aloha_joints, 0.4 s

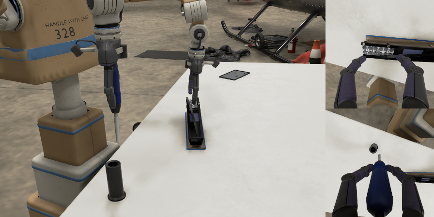R joints 125 26 -124 91 -72 31 34, 428 -262 261, -3 1 -100, -45 89 3, 26, tips 0 -22 146, 0 21 146. L joints 99 26 -118 89 -68 14 -84, 394 249 98, -13 -1 -99, 55 -83 -6, 76, tips 0 50 150, 0 -42 151. Torso joints 507. Base. Camera 953 -918 558, -47 80 -37, 87 49 -6
[1.723, 0.456, -2.067, 1.548, -1.189, 0.243, -1.474, 0.60, 0.000, 0.050, 0.150, 0.000, -0.042, 0.151, 2.179, 0.448, -2.158, 1.588, -1.262, 0.544, 0.591, 0.21, 0.000, -0.022, 0.146, 0.000, 0.021, 0.146, 0.507, 0.000, 0.000, 0.000]

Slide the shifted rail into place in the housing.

[1.705, 0.397, -2.039, 1.624, -1.215, 0.100, -1.224, 0.62, 0.000, 0.048, 0.146, 0.000, -0.048, 0.147, 2.181, 0.449, -2.157, 1.589, -1.262, 0.544, 0.591, 0.09, 0.000, -0.006, 0.140, 0.000, -0.004, 0.136, 0.507, 0.000, 0.000, 0.000]
